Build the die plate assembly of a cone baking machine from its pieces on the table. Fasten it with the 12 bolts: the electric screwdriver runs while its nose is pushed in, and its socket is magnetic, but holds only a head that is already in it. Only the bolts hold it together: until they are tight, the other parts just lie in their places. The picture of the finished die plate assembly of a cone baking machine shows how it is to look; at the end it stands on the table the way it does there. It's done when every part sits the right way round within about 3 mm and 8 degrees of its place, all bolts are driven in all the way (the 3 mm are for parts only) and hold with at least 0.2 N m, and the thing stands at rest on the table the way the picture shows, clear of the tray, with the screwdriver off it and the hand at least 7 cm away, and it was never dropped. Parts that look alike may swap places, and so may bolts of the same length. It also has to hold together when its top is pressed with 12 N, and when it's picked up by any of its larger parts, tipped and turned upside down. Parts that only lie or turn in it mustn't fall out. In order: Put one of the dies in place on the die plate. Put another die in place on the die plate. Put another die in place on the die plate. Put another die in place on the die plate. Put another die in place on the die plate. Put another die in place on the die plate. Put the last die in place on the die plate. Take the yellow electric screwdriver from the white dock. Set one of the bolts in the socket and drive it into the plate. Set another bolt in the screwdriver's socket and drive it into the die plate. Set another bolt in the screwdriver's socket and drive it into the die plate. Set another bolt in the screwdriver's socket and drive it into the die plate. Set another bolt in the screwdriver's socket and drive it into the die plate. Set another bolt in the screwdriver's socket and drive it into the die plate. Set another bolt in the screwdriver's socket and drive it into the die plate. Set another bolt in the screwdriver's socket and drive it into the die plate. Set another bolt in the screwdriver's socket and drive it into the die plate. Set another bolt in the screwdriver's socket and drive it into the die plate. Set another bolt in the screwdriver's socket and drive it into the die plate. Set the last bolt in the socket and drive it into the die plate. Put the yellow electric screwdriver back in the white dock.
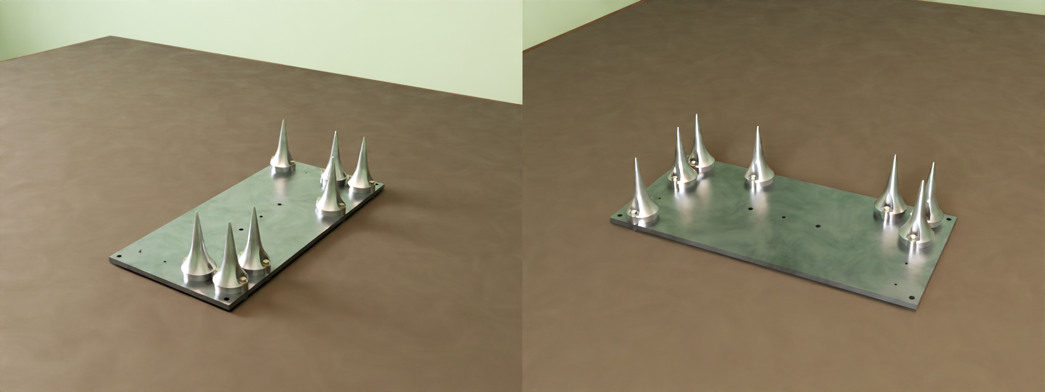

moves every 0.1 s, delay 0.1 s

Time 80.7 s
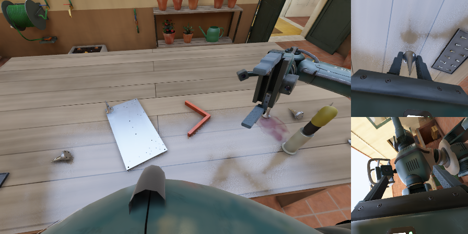C548 R532551303430494428510598482110e615550284 L338607323498600499522499402032e364540255

B500467499
B500471500
B501474500
B500479500
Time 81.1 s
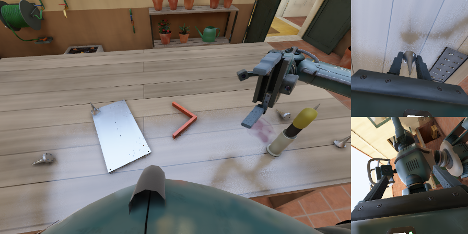C548 R532551303430494429510598482110e617550284 L338607322498600499522499402032e366540255

B500483499
B500489500
B500495500
hold
